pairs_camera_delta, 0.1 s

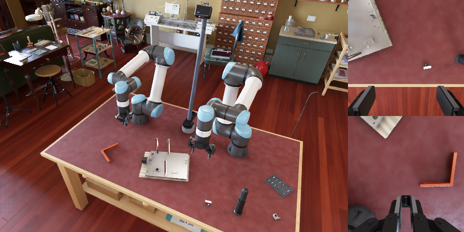R -330 39 1595, -3 78 62, -82 34 -47, 12. L 146 205 1278, -2 80 60, 91 27 -33, 85. Camera 1252, 2 -79 -61

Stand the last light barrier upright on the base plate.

R: position x=+42 y=+21 z=-23 rotation rx=-0.7 ry=-3.9 rz=-4.0 grip=-12 | L: rotation rx=+0.0 ry=+0.0 rz=+0.1
